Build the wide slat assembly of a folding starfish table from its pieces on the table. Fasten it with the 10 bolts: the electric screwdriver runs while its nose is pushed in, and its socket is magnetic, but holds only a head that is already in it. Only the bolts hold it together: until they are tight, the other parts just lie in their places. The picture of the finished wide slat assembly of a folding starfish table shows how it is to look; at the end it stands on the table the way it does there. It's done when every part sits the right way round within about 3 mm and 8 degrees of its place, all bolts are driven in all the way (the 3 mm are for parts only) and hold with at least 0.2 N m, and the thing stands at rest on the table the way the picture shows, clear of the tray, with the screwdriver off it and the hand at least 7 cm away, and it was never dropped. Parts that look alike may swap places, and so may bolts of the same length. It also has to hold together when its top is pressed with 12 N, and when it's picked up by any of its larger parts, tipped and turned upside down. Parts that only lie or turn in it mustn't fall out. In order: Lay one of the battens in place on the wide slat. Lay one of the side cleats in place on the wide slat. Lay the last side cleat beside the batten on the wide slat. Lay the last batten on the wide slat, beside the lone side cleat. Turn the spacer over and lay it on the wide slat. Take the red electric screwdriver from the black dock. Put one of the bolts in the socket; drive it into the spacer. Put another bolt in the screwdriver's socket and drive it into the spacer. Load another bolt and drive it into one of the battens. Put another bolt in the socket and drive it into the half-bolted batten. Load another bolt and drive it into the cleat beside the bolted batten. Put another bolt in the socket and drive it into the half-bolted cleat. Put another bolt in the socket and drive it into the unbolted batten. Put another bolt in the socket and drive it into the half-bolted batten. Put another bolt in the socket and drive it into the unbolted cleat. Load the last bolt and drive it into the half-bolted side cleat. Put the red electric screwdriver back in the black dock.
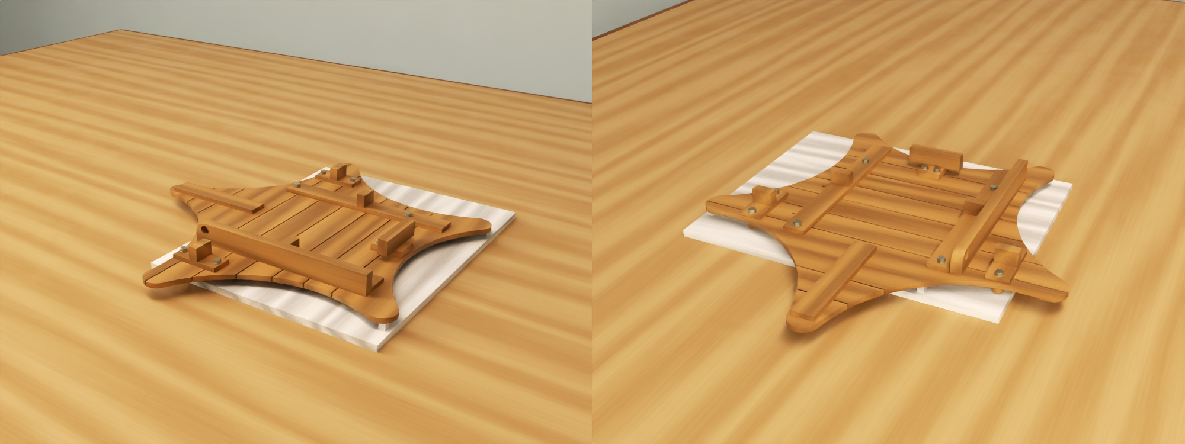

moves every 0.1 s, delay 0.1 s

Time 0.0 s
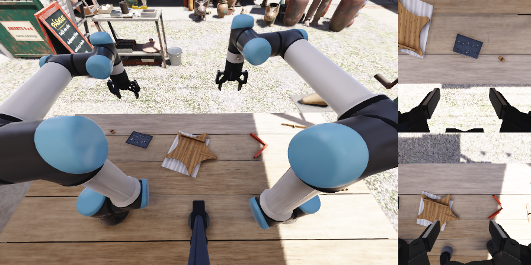C554 R538626405500600500600500502085 L406640407500600500400500498085

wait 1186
R503502500 L497503500500501500500
R508505500501500500496 L493507500500502500492
R517509500503501499500 L486514499500505500500
R525514499504502499496 L480520499500507500486
R533520499505502499500 L473527499500510500500
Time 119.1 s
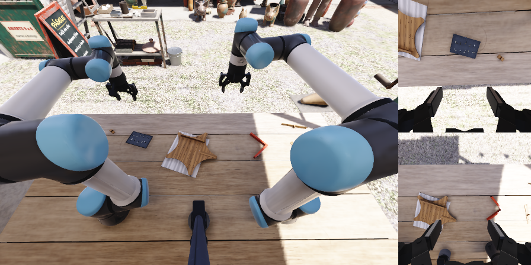C554 R543629405500600503600500501076 L401645407500600499400500504070

R540523499506502499495 L467532499500512500491
R544524499507502499500 L464536498500513500500
R545525499507502498495 L463537498501513501492
R545526499507503498500 L463536498501513501500
R545526499507503498495 L463536498501513501491
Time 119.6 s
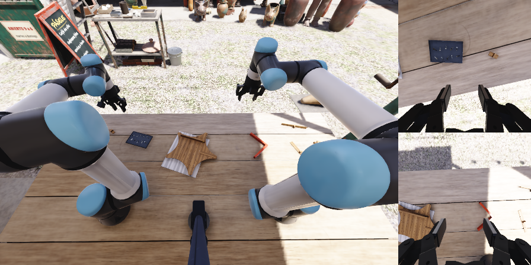C554 R568643405502599515600498496067 L381665406501600499404501530051

R544525498507502498500 L463537498500513501500
R545525498507502498495 L463537498500513501492
R546526499507503498500 L463537498500513501500
R546526499507503498495 L463536498501513501494
R545525499508502498500 L468532499501511501500
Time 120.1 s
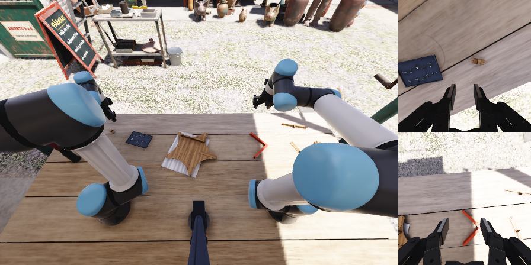C554 R590656405505597525600497492053 L362684405501600499413501550027

R545526499508502499495 L473527499500509501500
R545526499507503499500 L481519499500507501500
R546526499507503498495 L488512499501504501500
R546526499507502498500 L494506500501502501500
R545526499507502499494 L498502500500501500503
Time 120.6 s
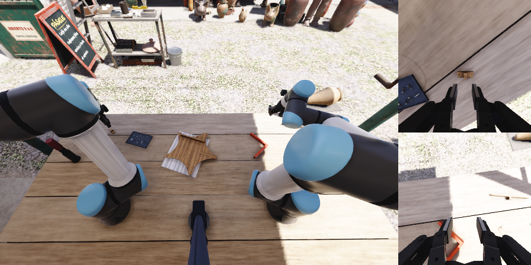C554 R615670405507592538599497487044 L351695404500600500421501561028

R545526499507503499500
R546526499507503499495 L500499501500500500497
R545526499507502499500
R545526499507502499495 L500500500
R545526499507502499500
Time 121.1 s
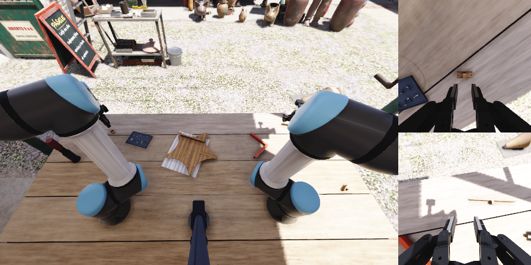C554 R640684404509587549599499483029 L351695404501600500421501562026

R544525500507502499496
R539523500507502499500
R533520499506502499500
R524514499504502500500
R515509500503501500500
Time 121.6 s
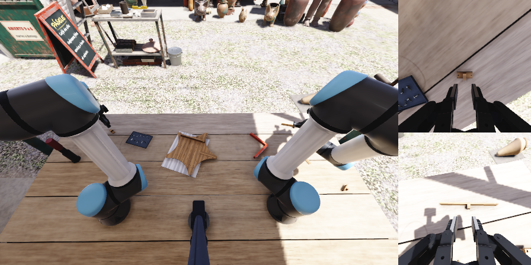C554 R661696404512581558598500480027 L351695404500600500421501562026

R507503501
hold
hold
hold
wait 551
R500503501 L500503500
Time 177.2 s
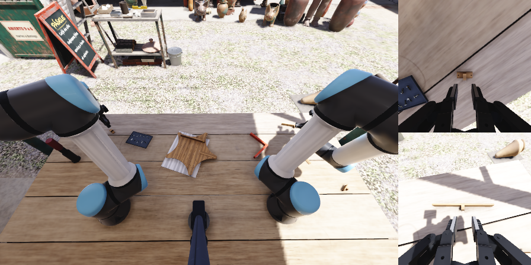C554 R664698404512580559598500479027 L351695404500600500421501562026

R500507504 L500508500
R500513508501501499500 L499515499
R500518511502501499500 L499522499501500500500
R499519512 L500525499
R500516511 L500520500
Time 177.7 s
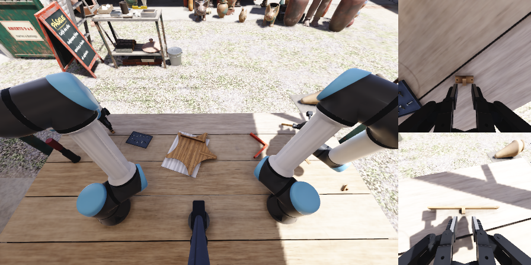C554 R664704408513579560598500478027 L351703404501600500421500562026

R502512508 L500515500
R501507505 L500510500
R500503503 L500505500
R500502501 L500501500
R500501500500500500473 L500500500500500500474
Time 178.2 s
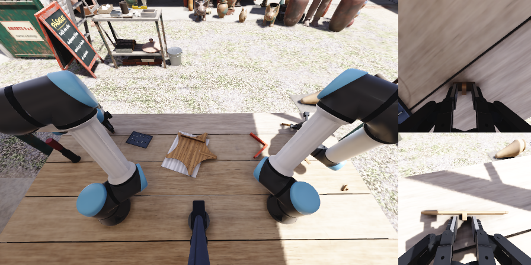C554 R664709411513579560598500478027 L351709404500600500421500562026

R500500500
hold
hold
hold
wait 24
L500498500
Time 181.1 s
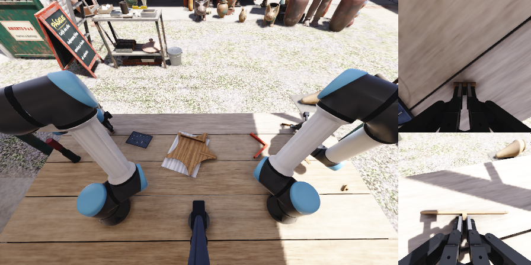C554 R664709411514579560598500478007 L351709404501600500421500561007

L500495500
L502491500
L505488499500502500500
L512487499500506500500
L519488498500510500500
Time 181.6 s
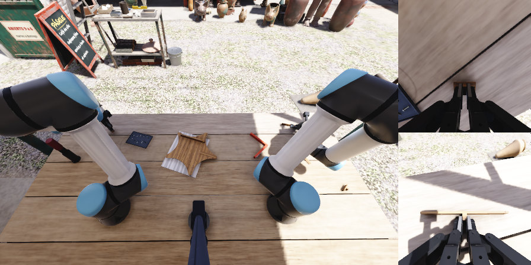C554 R664709411514579560598500478007 L352704404500600501423500563007

L527491497500513500500
L534495496500516500500
L538497496500518500500
L538498496500518500500
L539498496500519500500
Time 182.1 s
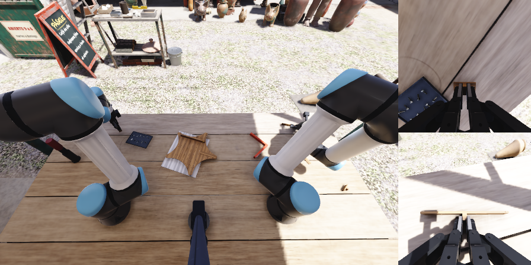C554 R664709411514579560598500478007 L370701402500600501444499583007

L539499496500519500500
L539498496500518499500
L539498496500518499500
L539498496500519500500
L538498496500519500500
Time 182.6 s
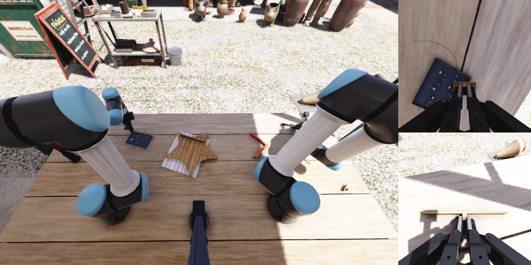C554 R664709411514579560598500478007 L393700400499600501480499598007

L538498496500519499500
L539499496500519499500
L538499496500518500500
L538498496500518500500
L539498496500519500500
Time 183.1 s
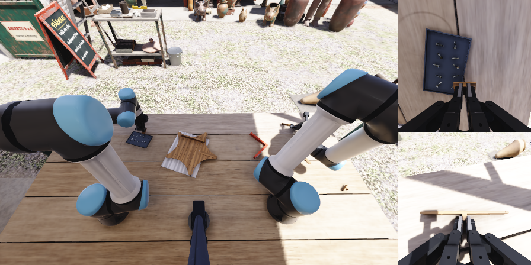C554 R664709411514579560598500478007 L412699398499600501512499599007

L539498496500519499500
L539498496499518499500
L538498496499518500500
L538499496500519500500
L539498496500519499500
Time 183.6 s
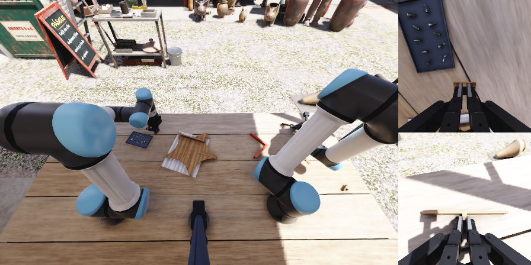C554 R664709411514579560598500478007 L434698396499600500546500589007

L539498497500518499500
L539498496500518499500
L539499496500519499500
L538498496500519500500
L539498496500519500500
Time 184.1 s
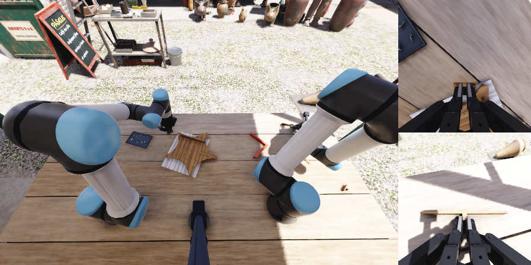C554 R664709411514579560598500478007 L455697394499600500575500567007

L539498496500518499500
L538498496500518499500
L539499496500519499500
L539498496500519500500
L538498496500518500500
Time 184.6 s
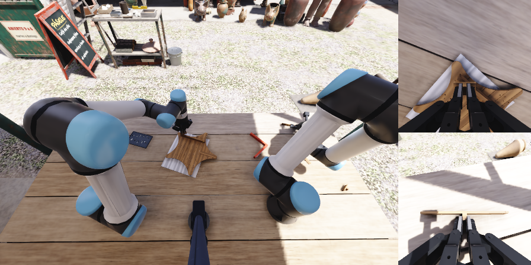C554 R664709411514579560598500478007 L477696392499600500593501536007

L538498497500518499500
L538499496500519499500
L537499496500519500500
L535501497500518500500
L528505498500518499500
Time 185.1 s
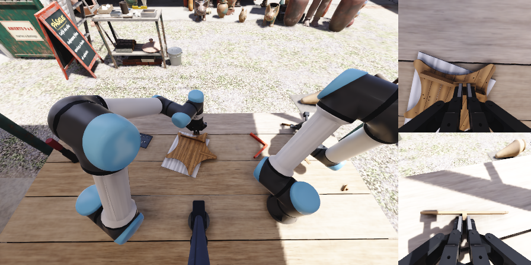C554 R664709411514579560598500478007 L497695390499600500600501501007

L521509498500518499500
L513512498500516499500
L506514499500514500500
L501512500500510500500
L500508500500506500500
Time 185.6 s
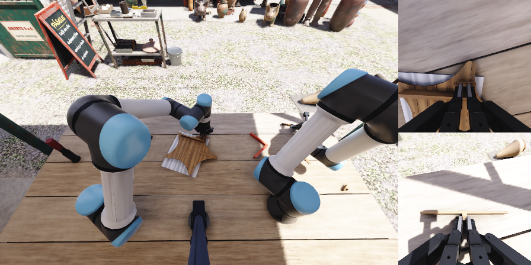C554 R664709411514579560598500478007 L506701389499600500596501471007

L500504500500503499500
hold
L500500501500500500500
hold
hold
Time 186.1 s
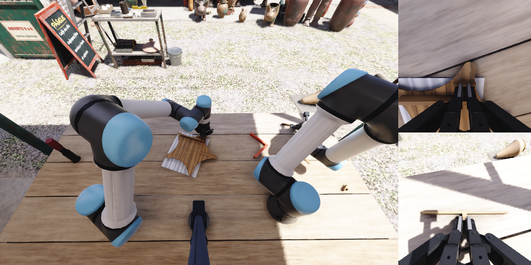C554 R664709411514579560598500478007 L506703389500600500595500467007

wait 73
L499501500
L498503500
L499504500501499500500
L500504500
L500504499
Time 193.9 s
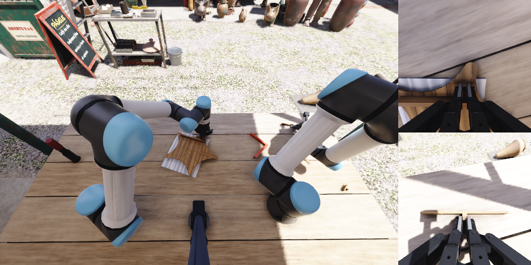C554 R664709411513579560598500478007 L505704389500600501595501468007

L499505499
hold
hold
hold
L499504499
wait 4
L500503500
hold
hold
L500503500
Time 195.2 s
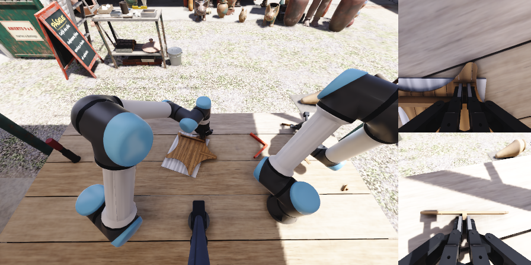C554 R664709411513579560598500478007 L505704389499600501595501468007

hold
hold
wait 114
R500498500 L500501500
R500495500 L500500500
R497490499
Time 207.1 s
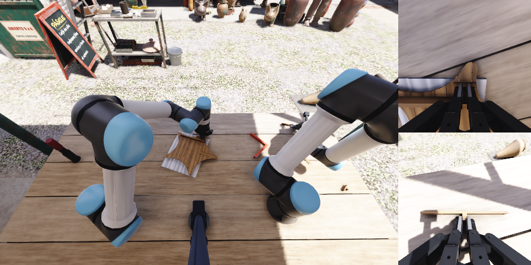C554 R664709411514579560598500478007 L505704389500600501595501468007

R493487498499500500500 L500500500500500500514
R484484496496500501500 L500500500500500500513
R475484493494500502500
R465485490492501503500 L500497500
R456488488490501504500 L500493500
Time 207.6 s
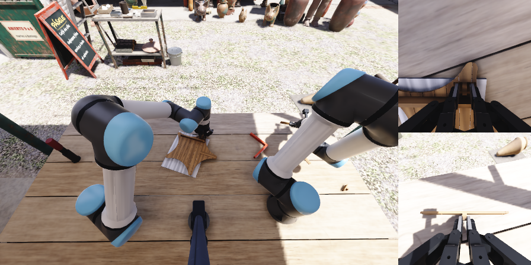C554 R657701409512581557598500478007 L505704389499600501595501468020

R451490486488500504500 L499485500
R450490485488500504500 L498479500
R449490485488500505500 L493475500500497500500
R449490486488500505500 L485474499500494500504
R449491486488500504500 L474476498499490500500
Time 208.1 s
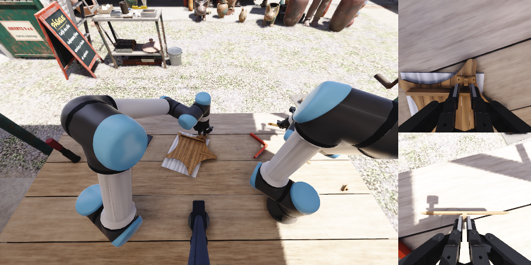C554 R631696401507592540597503477007 L504696389500600501595501470020

R449491486488500504500 L465480498499486500500
R449492485487500504500 L459483498500483500500
R449494486488501505500 L455485497500482500500
R448495486488501505500 L453486497499481501500
R448496486488500505500 L453487498499480501500
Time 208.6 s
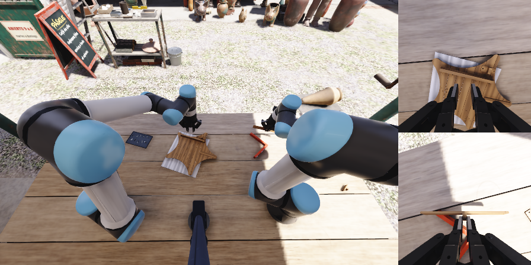C554 R603692393501598519597504475007 L485685387500600501600500496024

R448498485488500505500 L452486498500480501500
R448498485488500504500 L452486497500481501500
R449498486488500504500 L453486497499481501500
R448498486488501505500 L453486498499481501505
R448498486488501505500 L454486498499481501500
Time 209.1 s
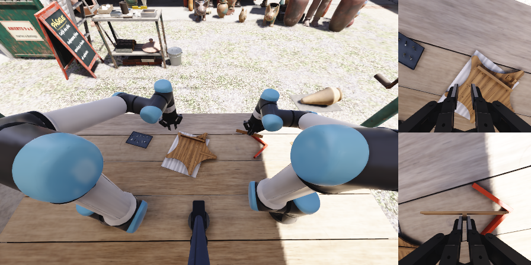C554 R575690385495600497596504474007 L459677386500600501594500533024

R448498486488500505500 L454486498500481501496
R448498486488500505500 L458488498500483501500
R449499487488501504500 L465490498499486501500
R448500487488501504500 L475493499499490501500
R447501486488501505500 L484495499500494501500
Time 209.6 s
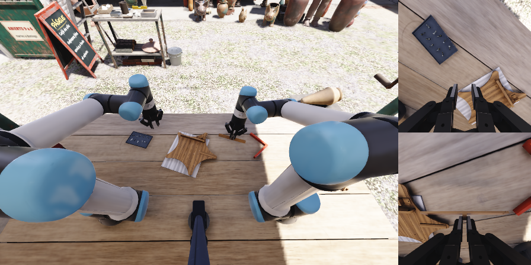C554 R547689376489596476596504472007 L436670384500600500579500561026

R448502486488501505500 L492498500500497501500
R449503486488501504500
R449505487488501504500
R448506487488501505500 L500500500
R448506486488501505500
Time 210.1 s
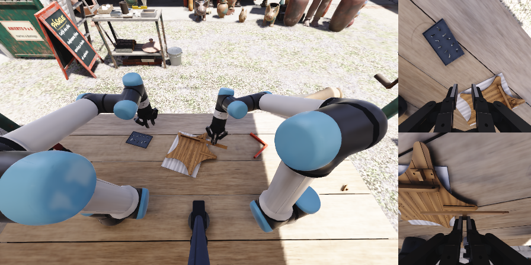C554 R516690367483587454595503470007 L431669384499600500575501566026

R448506486488501504500
R448507487488501504500
R449508487487501504500
R456511488487501504500
R465514491488501504500
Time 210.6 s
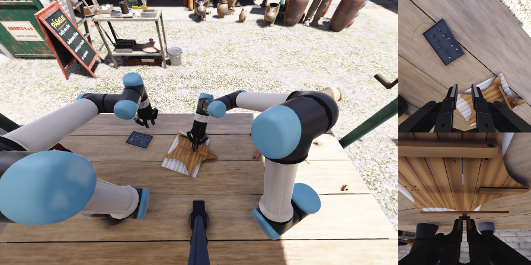C554 R491693360479575437595501469007 L431669384499600500575501566026

R475516495490501504500
R485517497491501503500
R493514499494501502500
R497510500496501502500
R499506501
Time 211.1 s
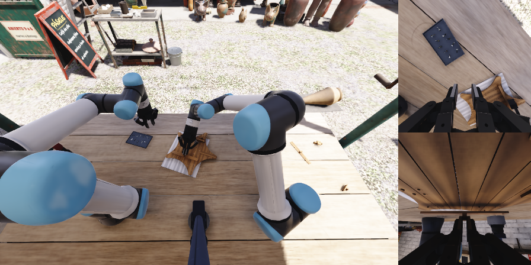C554 R479701356475562426595500468007 L431669384499600500575501566026

hold
hold
hold
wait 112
R500502499499499500500
R500503498
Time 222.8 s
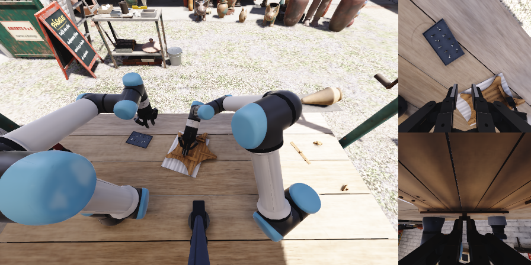C554 R479702357474560425595501468007 L431669384499600500575501566026

R500503498
R500503500
R500504500
hold
hold
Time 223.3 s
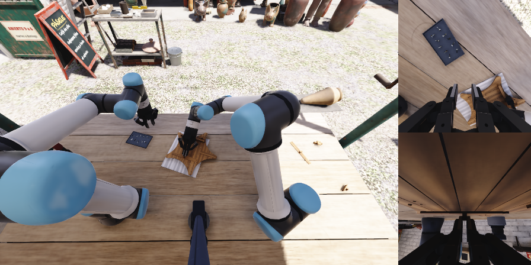C554 R479703356474560424595500468007 L431669384499600500575501566026

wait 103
R500502500
R500501500
hold
hold
R500501500500500500515
R500501500500500500513
hold
hold
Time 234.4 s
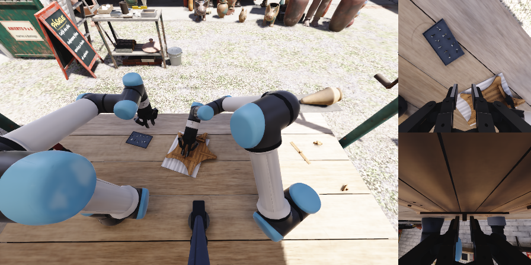C554 R479704356474560424595500468020 L431669384499600500575501566026

R500498501
R501495502
R502490505
R504484508
R509480509501501499500
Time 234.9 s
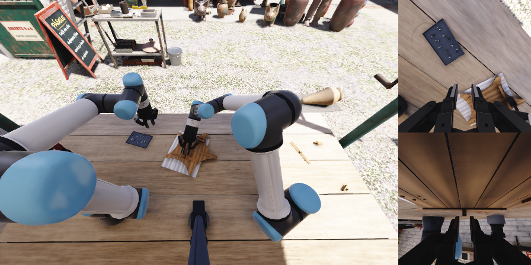C554 R480700358474560424595500468020 L431669384499600500575501566026

R517479509501503498500
R527483506502506498500
R538489503503509497500
R546494499504510496500
R550497497505511495500
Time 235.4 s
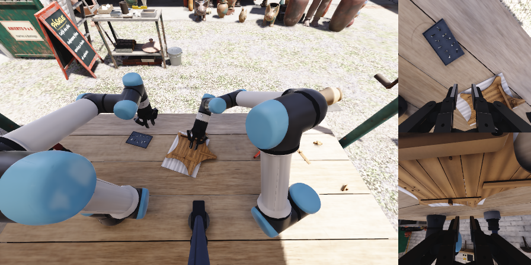C554 R494692361469564430591498458020 L431669384499600500575501566026

R552498496505513495500
R553499496504513496500
R554499496504513496500
R553499496504513495500
R554499496504513496500
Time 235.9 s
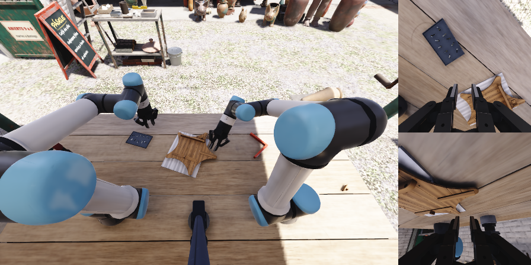C554 R523691359458572444577496436020 L431669384499600500575501566026

R553499496504512496500
R553499495504513496500
R554499494504513497500
R552500492503513498504
R552501489502513497500
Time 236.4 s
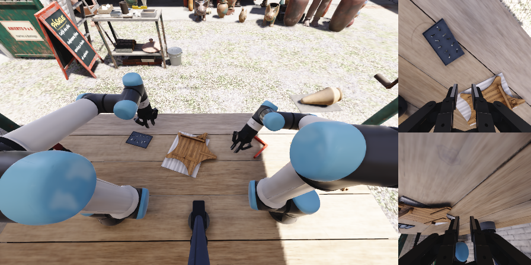C554 R553691357449577462558499418020 L431669384499600500575501566026

R552502487503513497500
R551502487503513498500
R552502486502513499500
R552503485501513499500
R552503485501513499500
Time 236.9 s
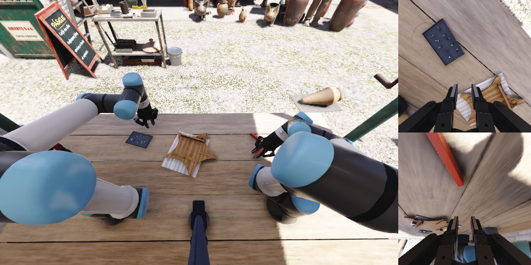C554 R581692349442579481534503406024 L431669384499600500575501566026

R552502485501513500500
R552501485501513500500
R552502485501513500500
R552502485501513501504
R552502486501513502500
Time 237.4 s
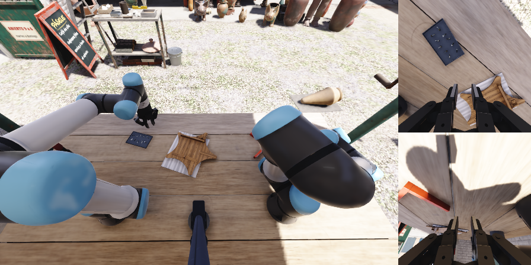C554 R610693341438579501508507401024 L431669384499600500575500566026

R552502486501513502500
R553502485501513503500
R553502484501513503500
R552503482501514503500
R551504481501513504500
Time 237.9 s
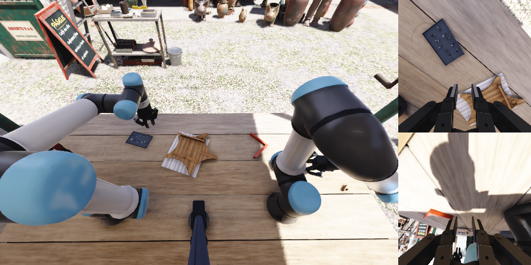C554 R638694333436574520481510402028 L431669384499600500575500566026

R550504479501513505503
R549505477502513505500
R548506475502513505495
R548506475502513505500
R548506475501513506500
